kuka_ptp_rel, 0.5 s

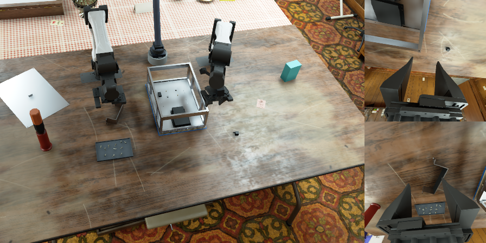R joints 0 2 111 67 90 0, 294 -300 844, -1 0 -100, 1 100 0, 75. L joints 25 42 37 84 99 21, 478 112 918, 32 1 -95, 5 100 3, 56. Camera 1401 -410 2071, -58 25 -78, 29 95 9

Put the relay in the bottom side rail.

L: PTP_REL {A1 -9.39, A2 5.94, A3 2.02, A4 -8.78, A5 -4.79, A6 -17.68}
L: GRIP(48.2)
